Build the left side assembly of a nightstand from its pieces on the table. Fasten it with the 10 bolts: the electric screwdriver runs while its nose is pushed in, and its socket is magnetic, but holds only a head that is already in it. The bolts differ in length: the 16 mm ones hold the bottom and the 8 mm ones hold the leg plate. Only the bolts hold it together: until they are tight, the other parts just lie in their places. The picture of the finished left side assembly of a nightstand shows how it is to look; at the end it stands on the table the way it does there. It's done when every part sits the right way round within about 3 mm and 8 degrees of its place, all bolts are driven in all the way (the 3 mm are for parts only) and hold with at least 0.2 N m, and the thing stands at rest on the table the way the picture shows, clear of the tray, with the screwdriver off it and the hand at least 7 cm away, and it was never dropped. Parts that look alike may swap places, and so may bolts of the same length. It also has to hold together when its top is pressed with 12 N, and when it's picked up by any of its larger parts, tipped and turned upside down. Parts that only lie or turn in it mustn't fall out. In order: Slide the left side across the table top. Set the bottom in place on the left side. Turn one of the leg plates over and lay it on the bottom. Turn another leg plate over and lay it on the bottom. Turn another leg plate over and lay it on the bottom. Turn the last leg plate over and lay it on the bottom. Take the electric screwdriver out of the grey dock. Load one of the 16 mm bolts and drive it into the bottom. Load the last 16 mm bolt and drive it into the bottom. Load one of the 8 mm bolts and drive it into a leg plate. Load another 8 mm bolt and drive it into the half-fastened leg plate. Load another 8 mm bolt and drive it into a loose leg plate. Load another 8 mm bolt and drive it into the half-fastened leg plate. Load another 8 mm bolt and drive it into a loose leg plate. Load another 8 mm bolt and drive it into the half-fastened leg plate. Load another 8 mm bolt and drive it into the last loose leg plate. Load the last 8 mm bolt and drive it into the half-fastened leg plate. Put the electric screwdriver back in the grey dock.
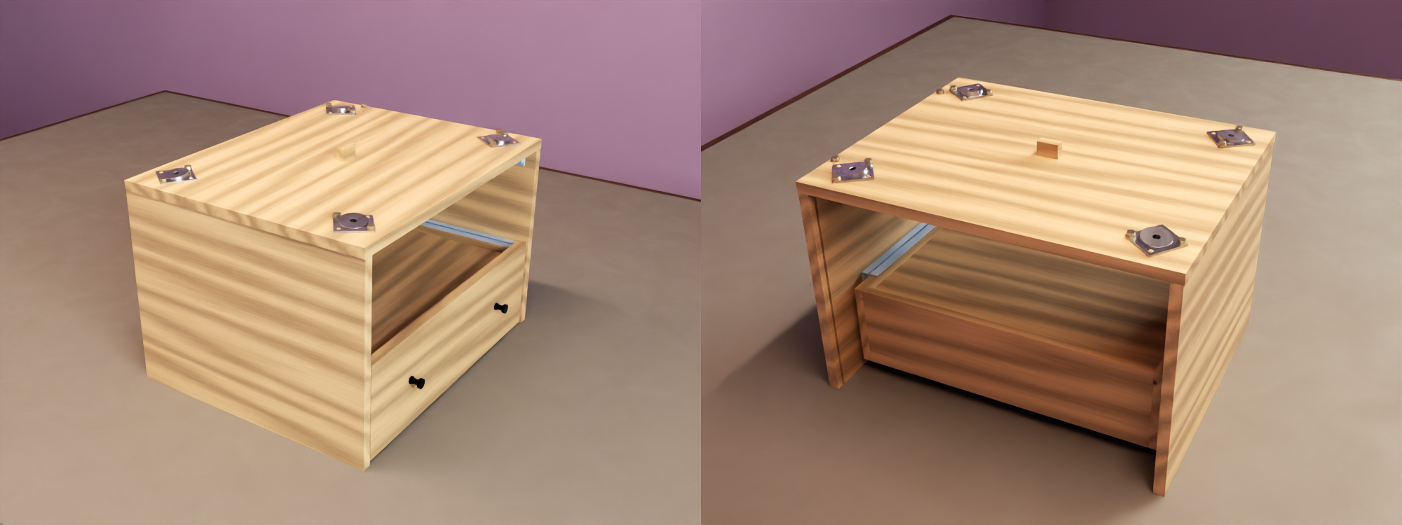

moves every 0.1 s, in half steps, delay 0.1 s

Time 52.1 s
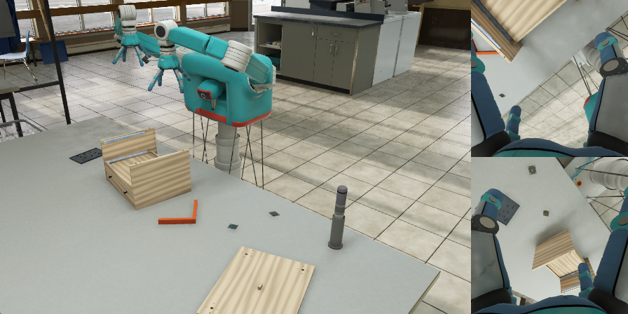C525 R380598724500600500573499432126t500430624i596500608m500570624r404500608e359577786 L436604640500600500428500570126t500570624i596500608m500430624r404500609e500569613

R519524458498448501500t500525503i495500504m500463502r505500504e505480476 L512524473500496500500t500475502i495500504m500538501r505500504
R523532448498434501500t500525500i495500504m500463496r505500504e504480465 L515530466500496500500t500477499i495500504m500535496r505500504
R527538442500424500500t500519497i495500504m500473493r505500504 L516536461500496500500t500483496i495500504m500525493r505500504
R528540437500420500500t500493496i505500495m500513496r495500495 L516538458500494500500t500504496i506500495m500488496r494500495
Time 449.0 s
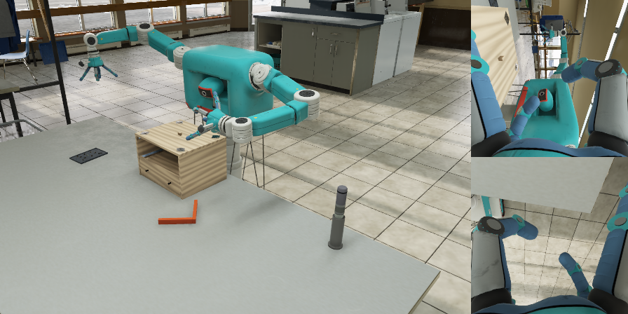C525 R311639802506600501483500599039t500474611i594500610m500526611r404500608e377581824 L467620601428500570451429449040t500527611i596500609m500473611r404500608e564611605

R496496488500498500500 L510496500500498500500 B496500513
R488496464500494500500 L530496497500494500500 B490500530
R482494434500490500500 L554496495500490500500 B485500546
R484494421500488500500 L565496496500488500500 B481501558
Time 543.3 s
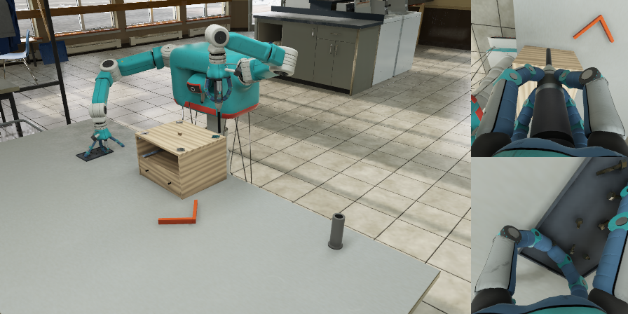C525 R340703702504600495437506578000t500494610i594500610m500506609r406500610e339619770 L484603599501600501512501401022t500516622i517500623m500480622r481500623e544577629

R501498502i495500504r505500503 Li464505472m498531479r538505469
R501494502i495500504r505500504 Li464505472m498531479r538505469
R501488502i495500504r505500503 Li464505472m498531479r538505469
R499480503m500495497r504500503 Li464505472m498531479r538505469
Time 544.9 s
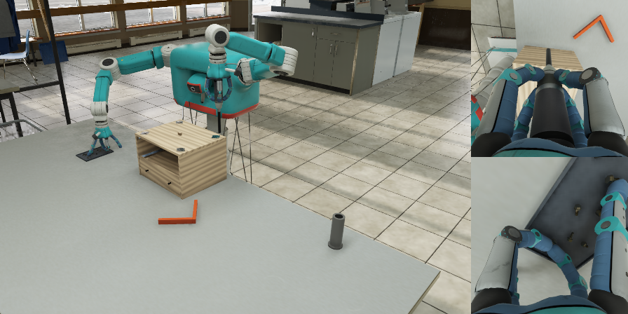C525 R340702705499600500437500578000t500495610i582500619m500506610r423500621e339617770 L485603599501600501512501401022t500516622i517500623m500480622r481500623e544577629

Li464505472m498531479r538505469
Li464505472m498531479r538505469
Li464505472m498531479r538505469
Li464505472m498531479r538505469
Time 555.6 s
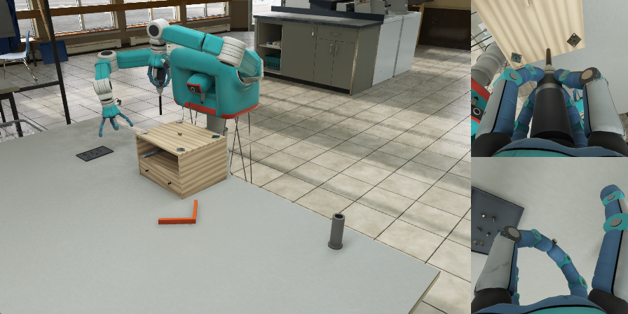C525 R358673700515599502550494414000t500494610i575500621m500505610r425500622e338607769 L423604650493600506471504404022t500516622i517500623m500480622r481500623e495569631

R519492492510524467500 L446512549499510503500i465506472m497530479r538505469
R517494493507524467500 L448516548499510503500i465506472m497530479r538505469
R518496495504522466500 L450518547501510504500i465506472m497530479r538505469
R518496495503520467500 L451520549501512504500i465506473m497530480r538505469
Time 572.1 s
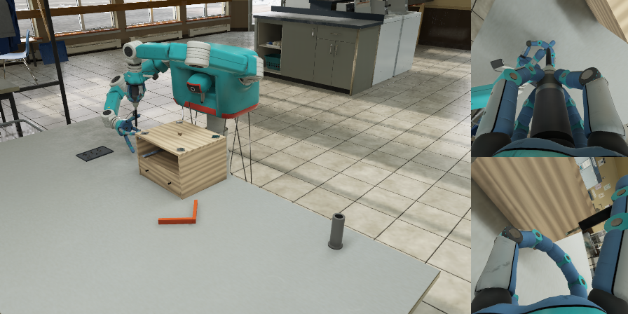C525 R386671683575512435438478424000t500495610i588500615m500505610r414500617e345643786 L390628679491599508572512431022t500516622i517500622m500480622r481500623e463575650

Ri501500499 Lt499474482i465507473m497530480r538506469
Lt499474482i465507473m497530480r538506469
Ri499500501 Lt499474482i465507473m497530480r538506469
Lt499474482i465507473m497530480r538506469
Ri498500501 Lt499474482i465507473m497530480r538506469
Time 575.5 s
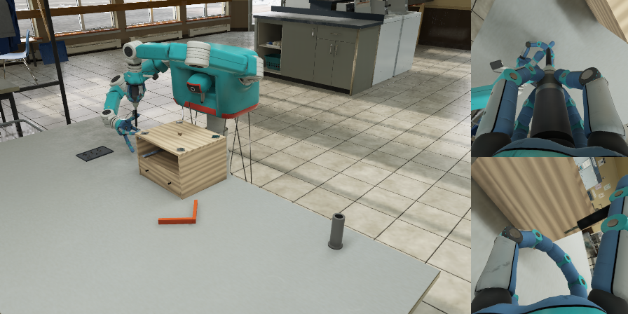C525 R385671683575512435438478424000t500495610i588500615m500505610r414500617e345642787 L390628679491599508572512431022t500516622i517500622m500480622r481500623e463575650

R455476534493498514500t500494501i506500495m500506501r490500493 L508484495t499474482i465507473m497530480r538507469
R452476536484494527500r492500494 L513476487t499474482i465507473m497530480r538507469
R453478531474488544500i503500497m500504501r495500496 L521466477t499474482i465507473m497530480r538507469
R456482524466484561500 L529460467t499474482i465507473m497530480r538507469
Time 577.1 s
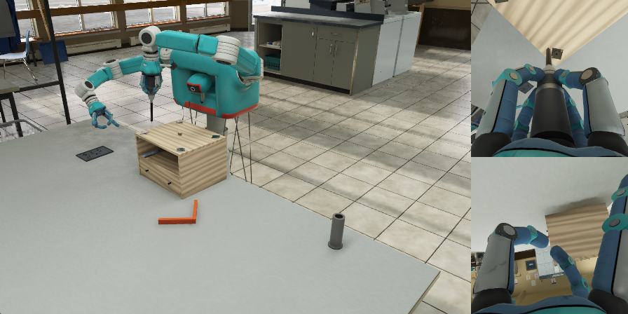C525 R349667695553573456582443506008t500489611i590500614m500511611r404500609e337621789 L417609645492599507572510431022t500516622i517500622m500480622r481500623e492568633

R468512492481432555500 L544482447498500497500t499475483i465507473m497530480r538507469
R468514492483430551500 L544482447497500495500t499475483i465507473m497530480r538507469
R470516491484428549500i503500497 L543484445t499474482i465507473m497530480r538507469
R472518490488424548500i503500497 L546486446496500498500t499474482i465507473m497530480r538507469
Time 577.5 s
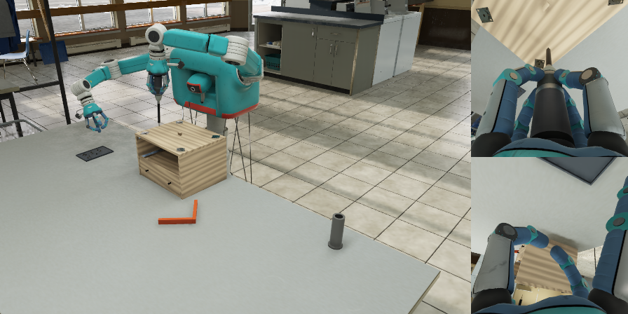C525 R341671693539586468582483555008t500489611i593500611m500511611r404500609e337620781 L426606633495600505572507431022t500516622i517500622m500480622r481500623e500567631

R473518489493422545500i503500497 L546488446496500498500t499474482i465507473m497530480r538507468
R475522490496420541500 L543488445498500497500t499475483i465507473m497530480r538507469
R476526492499420539500 L543490445497500495500t499475483i465507473m497530480r538507469
R477528491502418537500 L544494447495500496500t499474482i465507473m497530480r538507469
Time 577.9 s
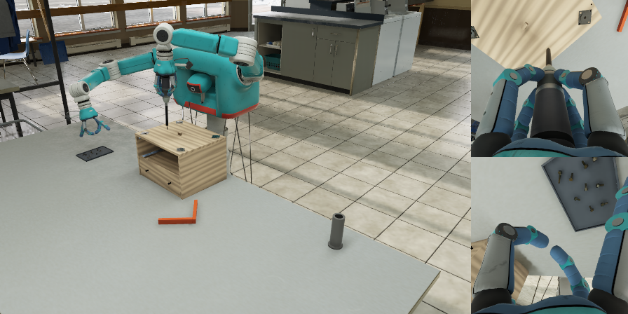C525 R334676691524595481538508592008t500489611i593500611m500511611r404500609e339618771 L436605621497600503572504431022t500516622i517500622m500480622r481500622e507568629

R481530489506420532500 L546498446496500498500t499474482i465507473m497530480r538507469
R482536490509422528500 L545502444498500497500t499474482i465507473m497530480r538507469
R485540491509436521500 L543508448498500497500t499475483i465507473m497530480r538507469
R488542496507452514500 L540514452496500498500t499475483i465507473m497530480r538507469
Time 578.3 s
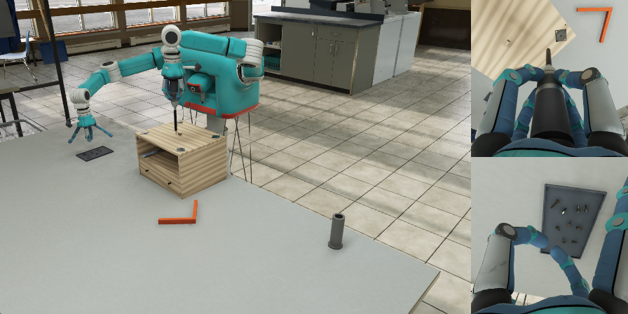C525 R330682689509599494484508598008t500489611i593500611m500511611r404500609e342619761 L444605610499600501572501431022t500516622i517500622m500480622r481500622e513569627

R493534497504470509500 L536522460496500498500t499474482i465507473m497530480r538507469
R497524499502486506500 L530528466t499474482i465507473m497530480r538507469
R500512500 L519528478499500498500t499474482i465507473m497530480r538507469
R501502502500498500500 L513524487t499475483i465507473m497530480r538507469
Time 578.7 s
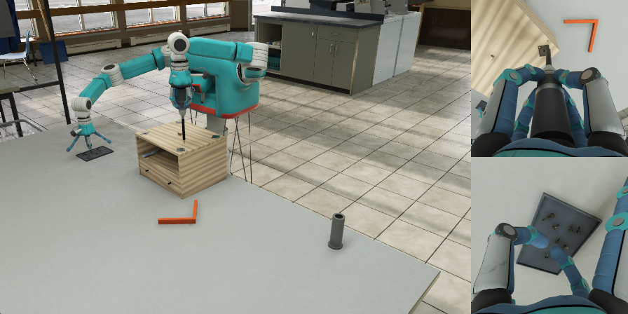C525 R327692688500600500453500588008t500489611i593500611m500511611r404500609e345622756 L453611599501600499572499431022t500516622i517500622m500480622r481500622e518572626

R501498502 L507514496t499475483i465507473m497530480r538507469
L503506501t499474482i465507473m497530480r538507469
Lt499474482i465507473m497530480r538507469
Lt499474482i465507473m497530480r538507469
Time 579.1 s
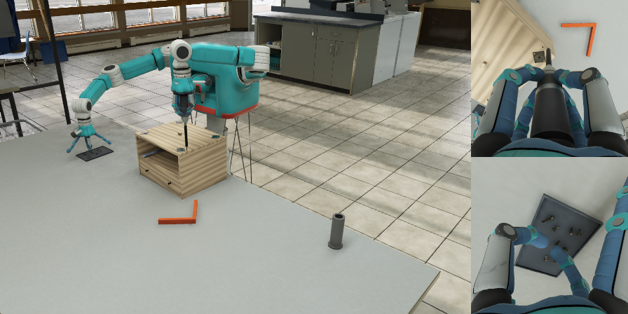C525 R327692688500600500452500588008t500489611i593500611m500511611r404500609e345622756 L454615596501600499572498431022t500516622i517500622m500480622r481500622e519574625

L501496502t499475483i465507473m497530480r538507469
Lt499475483i465507473m497530480r538507469
Lt499474482i465507473m497530480r538507469
Lt499474482i465507473m497530480r538507469
Lt499474482i465507473m497530480r538507469
Lt499475483i465507473m497530480r538507469
Lt499475483i465507473m497530480r538507469
Lt499474482i465507473m497530480r538507469
Lt499474482i465507473m497530480r538507469
Lt499474482i465507473m497530480r538507469
Lt499475483i465507473m497530480r538507469
Lt499475483i465507473m497530480r538507469
Lt499474482i465507473m497530480r538507469
L502496506t499474482i465507473m497530480r538507469
L503496512t499474482i465507473m497530480r538507469
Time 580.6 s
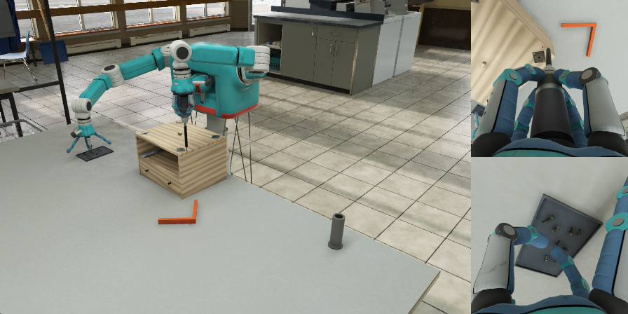C525 R327692688500600500452500588008t500489611i593500611m500511611r404500609e345622756 L454615596501600499572498431022t500516622i517500622m500480622r481500623e519574625

L504496517t499475483i465507473m497530480r538507469
L502498518t499475483i465507473m497530480r538507469
L500498514t499474482i465507473m497530480r538507469
Lt499474482i465507473m497530480r538507469
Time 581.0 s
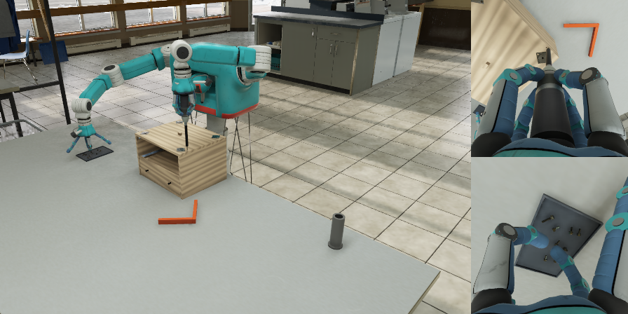C525 R327692688500600500452500588008t500489611i593500611m500511611r404500609e345622756 L454616599501600499572498431022t500516622i517500622m500480622r481500623e521574625

L501496502t499474482i465507473m497530480r538507469
L503498501t499475483i465507473m497530480r538507469
L501500502t499475483i465507473m497530480r538507469
L501500502t499474482i465507473m497530480r538507469
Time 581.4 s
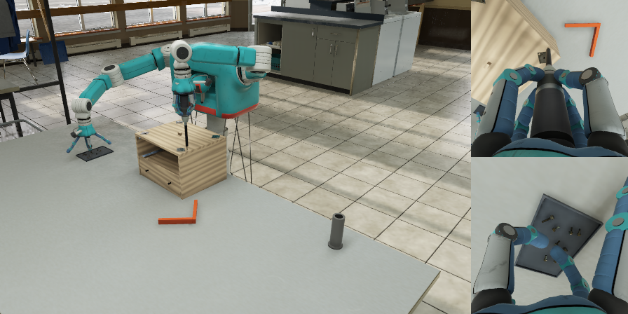C525 R327692688500600500452500588008t500489611i593500611m500511611r404500609e345622756 L454616600501600499572498431022t500516622i517500622m500480622r481500622e521574625

L501500502t499474482i465507473m497530480r538507469
L502500503i465507473m497530480r538507469
L502500503t499475483i465507473m497530480r538507469
Lt499475483i465507473m497530480r538507469
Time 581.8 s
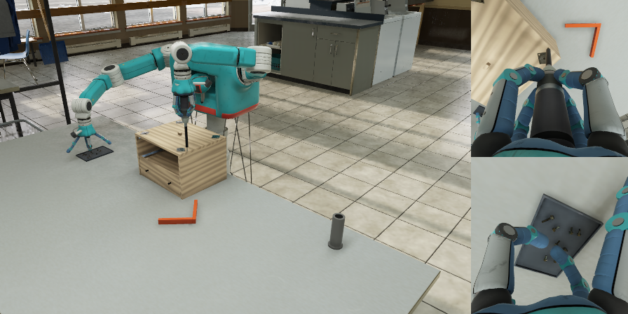C525 R327692688500600500452500588008t500489611i593500611m500511611r404500609e345622756 L454617600502600499572498431022t500516622i517500622m500480622r481500622e521575625

L501498502t499474482i465507473m497530480r538507469
Lt499474482i465507473m497530480r538507469
Li465507473m497530480r538507469
Lt499475483i465507473m497530480r538507469
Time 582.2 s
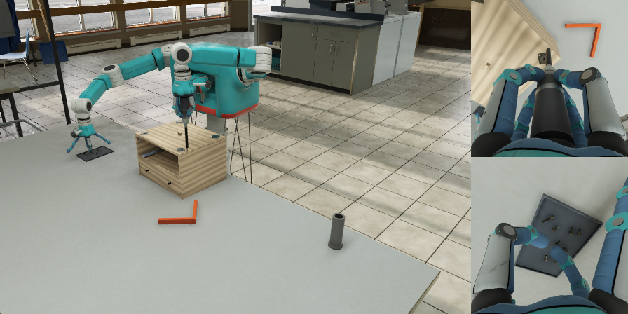C525 R327692688500600500452500588008t500489611i593500611m500511611r404500609e345622756 L454618600501600499572498431022t500516622i517500622m500480622r481500623e521575625

Lt499475483i465507473m497530480r538507469
Lt499474482i465507473m497530480r538507469
Lt499474482i465507473m497530480r538507469
L501500502i465507473m497530480r538507469
L501504502t499475483i465507473m497530480r538507469
L501508502t499475483i465507473m497530480r538507469
L501508502t499474482i465507473m497530480r538507468
L501504502t499474482i465507473m497529480r538507468
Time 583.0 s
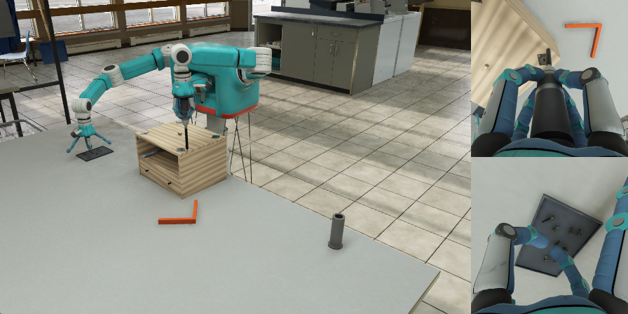C525 R327692688500600500452500588008t500489611i593500611m500511611r404500609e345622756 L454619600502600499572498431022t500516622i517500622m500480622r481500622e521576625

L501504502t499475483i465507473m497529480r538507469
Lt499475483i465507473m497529480r537507470
Lt499475483i465507473m497529480r537507470
Lt499475483i465507473m497529480r538507469
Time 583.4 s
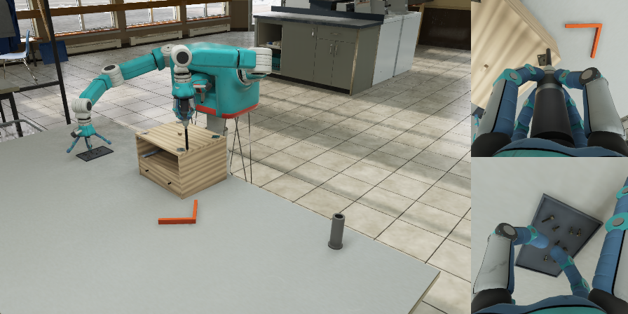C525 R327692688500600500452500588008t500489611i593500611m500511611r404500609e345622756 L454620600502600498572498431022t500516622i517500622m500480622r481500622e521576625

L503504501t499475483i465507473m497529480r538507469
L503506501t499475483i465507473m497529480r538507470
L501506502t499475483i465507473m497529480r537507470
L501506502t499475483i465507473m497529480r537507470
L500508500t499475483i465507473m497529480r538507469
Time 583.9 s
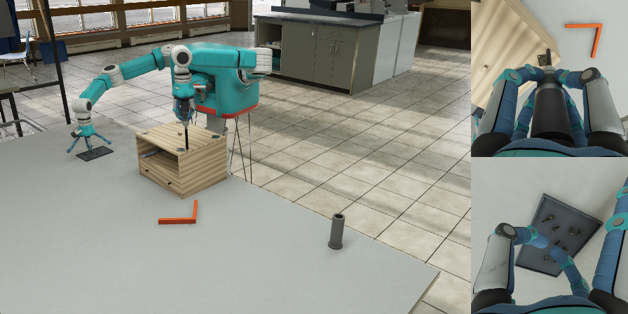C525 R327692688500600500452500588008t500489611i593500611m500511611r404500609e345622756 L454620600501600498572498431022t500516622i517500622m500480622r481500622e521576625

L502508499t499475483i465507473m497529480r538507469
Lt499475483i465507473m497529480r538507469
L503508501t499475483i465507473m497529481r538507470
Lt499475483i465507473m497529481r537507470
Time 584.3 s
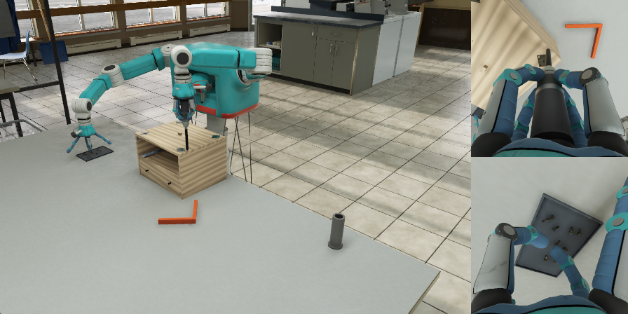C525 R327692688500600500452500588008t500489611i593500611m500511611r404500609e345622756 L454621600501600498572498431022t500516622i517500622m500480622r481500622e521576625

Lt499475483i465507473m497529480r537507470
L500508500t499475483i465507473m497529481r538507470
Lt499475483i465507473m497529480r538507469
Lt499475483i465507473m497529480r538507469
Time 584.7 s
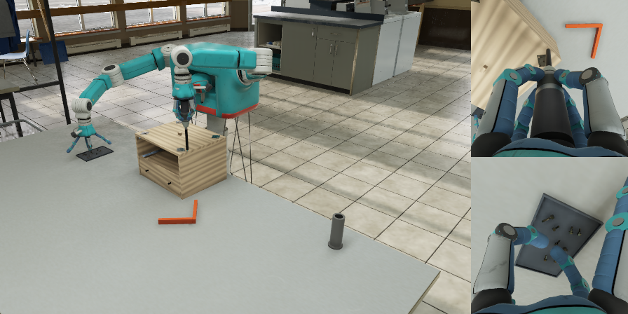C525 R327692688500600500452500588008t500489611i593500611m500511611r404500609e345622756 L454621600501600498572498431022t500516622i517500622m500480622r481500622e521576625

L503508501t499475483i465507473m497529480r538507469
Lt499475483i465507473m497529481r538507470
Lt499475483i465508473m497529481r537507470
L500510500t499475483i465508473m497529481r537507470
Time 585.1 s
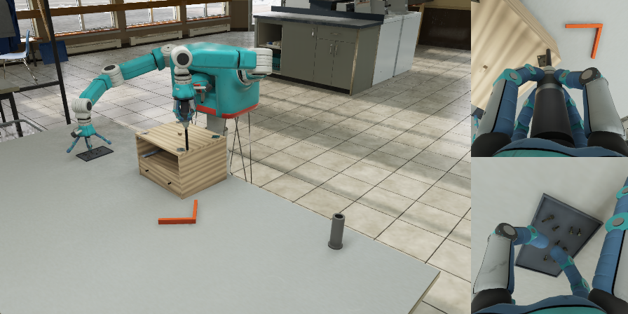C525 R327692688500600500452500588008t500489611i593500611m500511611r404500609e345622756 L454621600501600498572498431022t500516622i517500622m500480622r481500622e521576625

Lt499475483i465508473m497529481r538507470
Lt499475483i465508473m497529480r538507469
Lt499475483i465508473m497529480r538507469
Lt499475483i465508473m497529481r537507470
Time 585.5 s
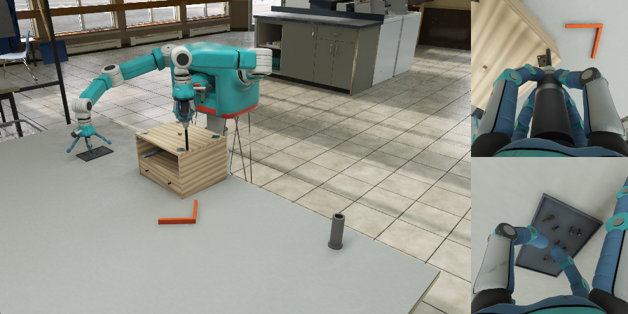C525 R327692688500600500452500588008t500489611i593500611m500511611r404500609e345622756 L454621600501600498572498431022t500516622i517500622m500480622r481500622e521577624

L503508501t499475483i465508473m497529481r537507470
Lt499475483i465508473m497529481r538507470
L502510499t499475483i465508473m497529481r537507470
Lt499475483i465508473m497529481r537507470
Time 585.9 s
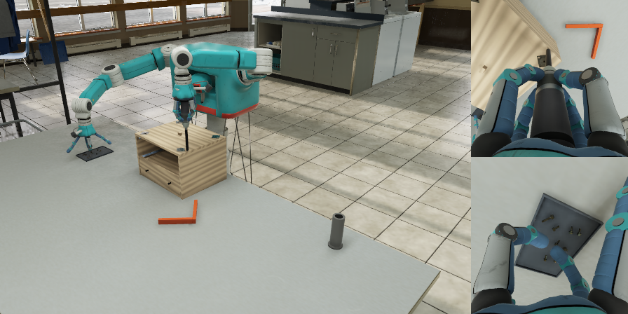C525 R327692688500600500452500588008t500489611i593500611m500511611r404500609e345622756 L454621600501600498572498431022t500516622i517500622m500480622r481500622e521577624

Lt499475483i465508473m497529481r538507469
Lt499475483i465508473m497529481r538507469
Lt499475483i465508473m497529481r538507470
Lt499475483i465508473m497529481r537507470
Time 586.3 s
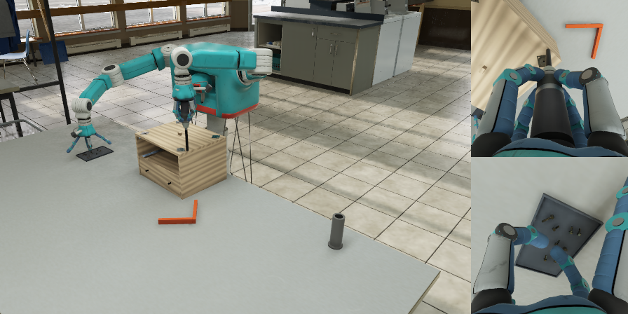C525 R327692688500600500452500588008t500489611i593500611m500511611r404500609e345622756 L454622600501600498572498431022t500516622i517500622m500480622r481500622e521577624

L501510502t499475483i465508473m497529481r537507470
Lt499475483i465508473m497529481r538507470
Li465508473m497529481r538507470
Lt499475483i465508473m497529481r537507470
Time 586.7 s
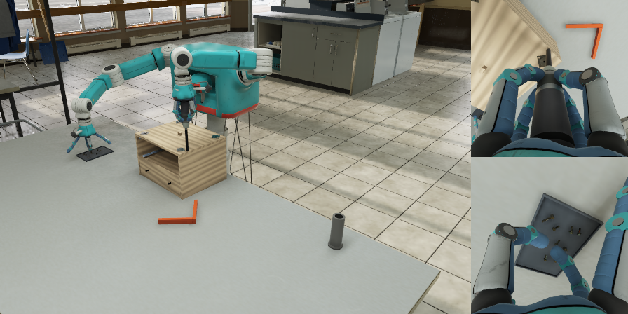C525 R327692688500600500452500588008t500489611i593500611m500511611r404500609e345622756 L454622600501600498572498431022t500516622i517500622m500480622r481500622e521577624

R500498500 Lt499475483i465508473m497529481r537507470
R499504498498502501500 Lt499475483i465508473m497529481r538507470
R498512494497504499500 Lt499475483i465508473m497529481r538507470
R498520489496504498500 L502510499t499475483i465508473m497529481r537507470
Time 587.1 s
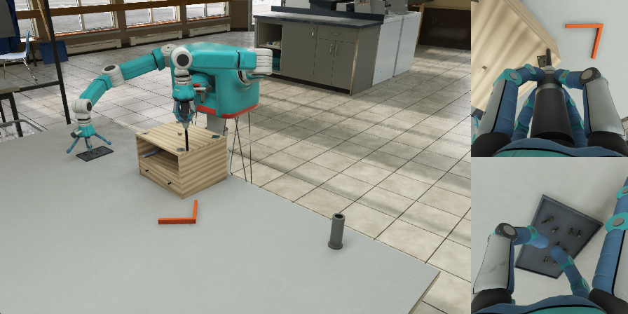C525 R327693688500600500453500588008t500489611i593500611m500511611r404500609e345622756 L454622600501600498572498431022t500516622i517500622m500480622r481500622e521577624

R498526487493504497500 Lt499475483i465508473m497529481r537507470
R498526489493504497500 Lt499475483i465508473m497529481r538507469
R498524494496504498500 Lt499475483i465508473m497529481r538507469
R501520497497502499500 Lt499475483i465508473m497529481r537507470
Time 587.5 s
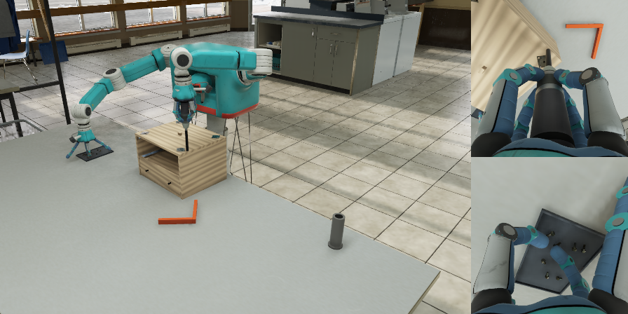C525 R326699685502600495456505590008t500489611i593500611m500511611r404500609e347626754 L454622600501600498572498431022t500516622i517500622m500480622r481500622e521577624

R502516499 Li465508473m497529481r537507471
R500510500 Lt499475483i465508473m497529481r537507470
R500506500 Lt499475483i465508473m497529481r538507470
R500504500 Lt499475483i465508473m497529481r538507470
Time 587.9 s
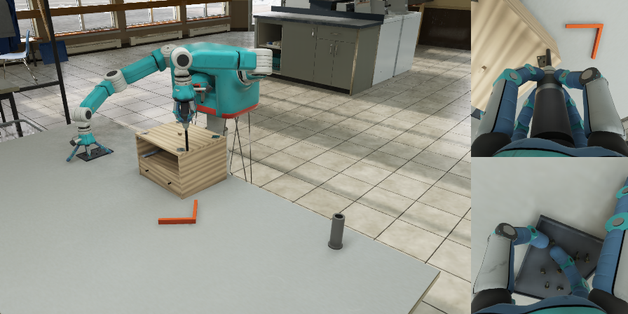C525 R326703685502600494457506590008t500489611i593500611m500510610r404500609e348628753 L454622600501600498572498431022t500516622i517500622m500480622r481500622e521577624

R500504500 Lt499475483i465508473m497529481r537507470
Rm500502502 Lt499475483i465508473m497529481r537507470
Rt500499501 L500510500t499475483i465508473m497529481r537507470
Rt500498501 Lt499475483i465508473m497529481r537507470
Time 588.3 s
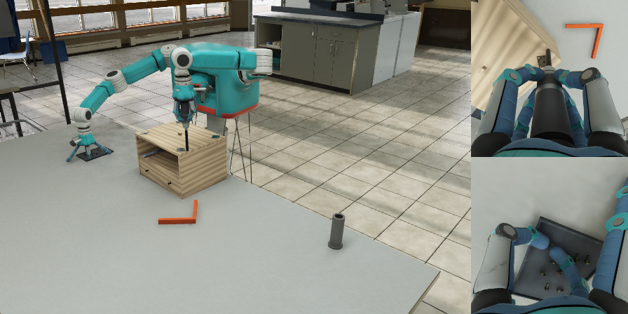C525 R326703685502600494457506590006t500490610i593500611m500510610r404500609e349628753 L454622600501600498572498431022t500516622i517500622m500480622r481500622e521577624

Rm500503502 Lt499475483i465508473m497529481r537507470
Rt500498502 Lt499475483i465508473m497529481r537507470
Rm500503503 Lt499475483i465508473m497529481r537507470
Rt500498502 Lt499475483i465508473m497529481r537507470
Rt500503501m500497502 Lt499475483i465508473m497529481r537507470
Rt500504501 Lt499475483i465508473m497529481r537507470
Rt500504501m500496501 Lt499475483i465508473m497529481r537507470
Rt500505500m500496501 Lt499475483i465508473m497529481r537507470
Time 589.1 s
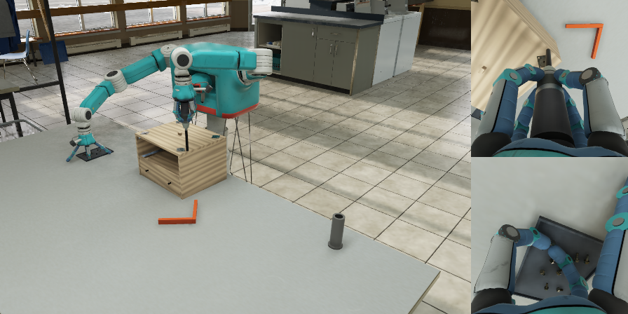C525 R326703685502600494457506590000t500493611i593500611m500507610r404500609e349628753 L454622600501600498572498431022t500516622i517500622m500480622r481500622e521577624

Rt500500499i503500498m500501500 Lt499475483i465508473m497529481r537507470
Ri502500498m500501500r501500501 Lt499475483i465508473m497529481r537507470
Rt500499499i501500499r502500502 Lt499475483i465508473m497529481r537507470
Lt499475483i465508473m497529481r538507470
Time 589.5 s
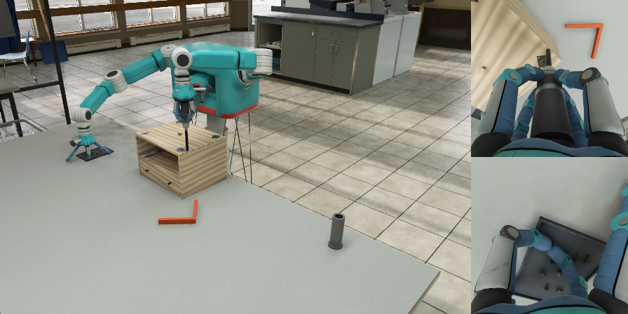C525 R326703685502600494457506590000t500493610i595500610m500506610r404500609e349629753 L454622600501600498572498431022t500516622i517500622m500480622r481500622e521577624

Rt500500501i499500501 Lt499475483i465508473m497529481r537507470
Rt500501500m500499500r501500501 Lt499475483i465508472m497529481r537507470
Rt500503498i496500503m500497498r503500502 Lt499475483i465508472m497529481r537507470
Ri496500503r504500503 Lt499475483i465508473m497529481r537507470
Rt500502499i495500504r505500504 Lt499475483i465508473m497529481r537507470
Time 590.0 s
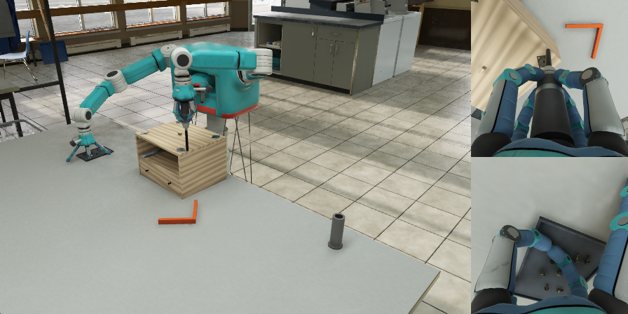C525 R326703685502600494457506590000t500494610i593500611m500506609r407500611e349629753 L454622600501600498572498431022t500516622i517500622m500480622r481500622e521577624

Ri495500504r505500504 Lt499475483i465508473m497529481r537507470
R500496500i494500504r505500504 Lt499475483i465508473m497529481r537507470
R500492500i497500502r504500503 Lt499475483i465508473m497529481r537507470
R500484500i497500502r503500502 Lt499475483i465508472m497529481r537507470
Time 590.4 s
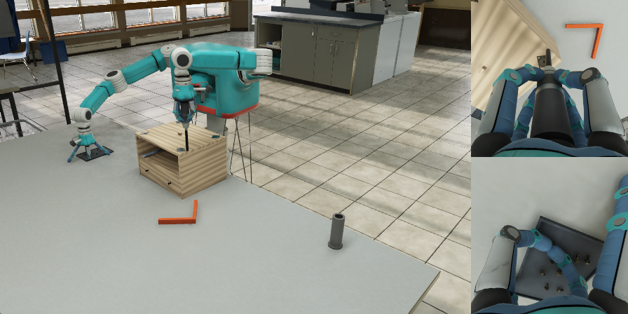C525 R326703685502600494457506590000t500494610i588500615m500506609r410500614e349628753 L454622600501600498572498431022t500516622i517500622m500480622r481500622e521577624

R502476499t500502499i496500503m500496498 Lt499475483i465508473m497529481r537507470
R503472491503500501500t500503498i495500503m500495497r503500502 L503510501t499475483i465508473m497529481r538507470
R506476484506500501500r505500503 Lt499475483i465508473m497529481r537507470
R507486478507500503500i497500502r505500503 Lt499475483i465508473m497529481r537508471
